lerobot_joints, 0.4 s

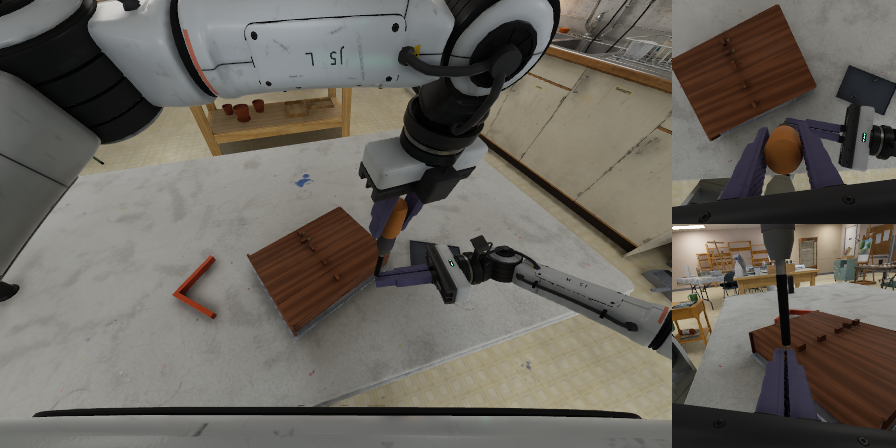R joints 33 57 -66 92 -28 56 -98, 377 -100 108, -5 98 -20, 98 0 -22, 2. L joints 106 -5 -86 88 -83 97 -67, 387 -87 289, 16 6 -99, 34 -94 0, 37. Torso joints 373. Base. Head 0 50. Camera 147 0 578, 64 0 -77, 0 -100 0
{"right_j1.pos": 33.5, "right_j2.pos": 57.4, "right_j3.pos": -66.2, "right_j4.pos": 91.9, "right_j5.pos": -28.3, "right_j6.pos": 56.2, "right_j7.pos": -98.3, "right_grip.pos": 1, "left_j1.pos": 105.8, "left_j2.pos": -4.5, "left_j3.pos": -86.2, "left_j4.pos": 88.2, "left_j5.pos": -83.4, "left_j6.pos": 97.1, "left_j7.pos": -67.2, "left_grip.pos": 29, "t1.pos": 373.3, "forward.pos": 0.0, "left.pos": 0.0, "turn_left.pos": 0.0, "pan.pos": 0.1, "tilt.pos": 50.0}

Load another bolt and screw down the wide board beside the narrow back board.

{"right_j1.pos": 32.0, "right_j2.pos": 58.4, "right_j3.pos": -65.2, "right_j4.pos": 93.9, "right_j5.pos": -27.6, "right_j6.pos": 53.2, "right_j7.pos": -110.9, "right_grip.pos": 0, "left_j1.pos": 106.3, "left_j2.pos": -5.1, "left_j3.pos": -86.4, "left_j4.pos": 87.3, "left_j5.pos": -82.4, "left_j6.pos": 97.8, "left_j7.pos": -60.4, "left_grip.pos": 21, "t1.pos": 371.1, "forward.pos": -0.1, "left.pos": 0.0, "turn_left.pos": 0.0, "pan.pos": 0.1, "tilt.pos": 50.0}
